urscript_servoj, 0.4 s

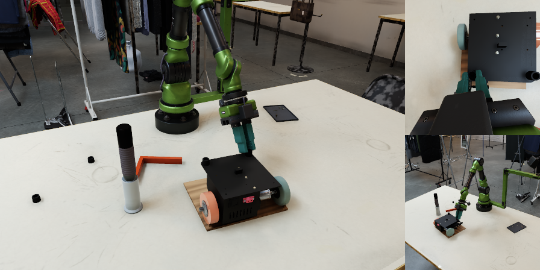R joints 2 10 7 128 -9 15 1, 412 29 113, 48 3 -88, 7 -100 0, 17. Camera 999 -427 557, -77 42 -49, 47 88 2
servoj([0.0371, 0.1719, 0.1147, 2.2412, -0.1605, 0.2599, 0.0249])
rq_move(210)

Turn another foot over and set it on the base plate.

rq_move(174)
